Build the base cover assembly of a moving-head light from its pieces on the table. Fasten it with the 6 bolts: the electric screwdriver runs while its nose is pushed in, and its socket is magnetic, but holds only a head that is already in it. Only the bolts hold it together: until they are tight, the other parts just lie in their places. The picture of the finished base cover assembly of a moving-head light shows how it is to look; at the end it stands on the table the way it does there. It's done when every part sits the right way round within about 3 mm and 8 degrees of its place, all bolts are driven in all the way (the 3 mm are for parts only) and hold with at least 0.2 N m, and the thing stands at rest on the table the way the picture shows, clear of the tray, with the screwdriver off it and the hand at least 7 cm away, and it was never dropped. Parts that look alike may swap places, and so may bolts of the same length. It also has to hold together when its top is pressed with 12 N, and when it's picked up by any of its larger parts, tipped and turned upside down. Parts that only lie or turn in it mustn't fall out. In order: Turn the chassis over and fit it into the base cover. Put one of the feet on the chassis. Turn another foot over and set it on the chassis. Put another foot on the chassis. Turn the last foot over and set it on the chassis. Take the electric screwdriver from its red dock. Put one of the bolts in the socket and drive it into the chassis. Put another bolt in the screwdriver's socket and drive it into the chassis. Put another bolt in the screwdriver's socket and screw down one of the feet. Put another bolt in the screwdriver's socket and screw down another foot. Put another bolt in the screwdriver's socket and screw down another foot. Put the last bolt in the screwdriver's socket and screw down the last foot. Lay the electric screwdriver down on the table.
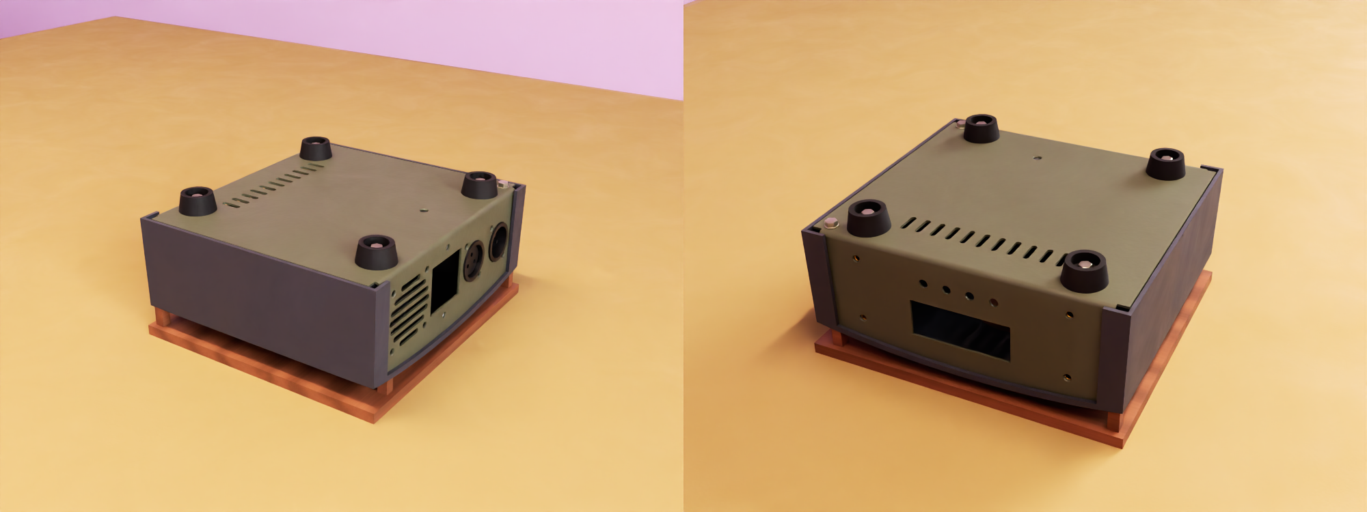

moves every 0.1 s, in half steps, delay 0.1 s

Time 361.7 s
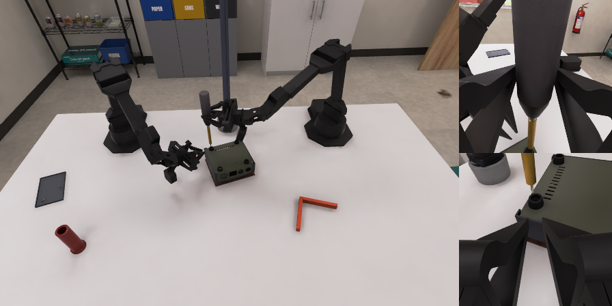C546 R474678425567544559565503424014 L476641434401512508508500600034

L504500495
L506498494
hold
hold
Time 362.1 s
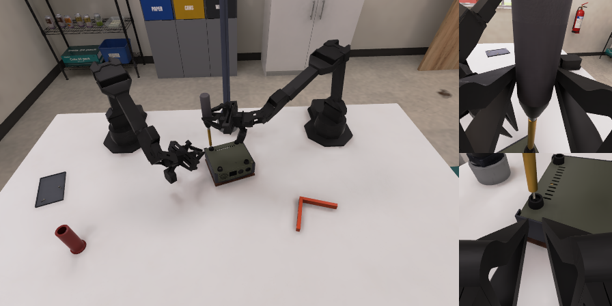C546 R474678425567544559565503424014 L477643433401512509509500600034

hold
hold
hold
hold
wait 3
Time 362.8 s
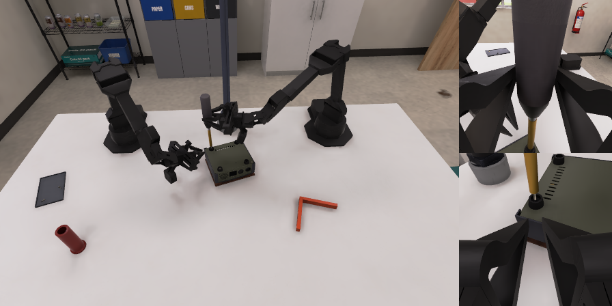C546 R474678425567544559565503424014 L477644433401512509509500600034

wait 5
L501482497
L501486497
L502490496
L503488498
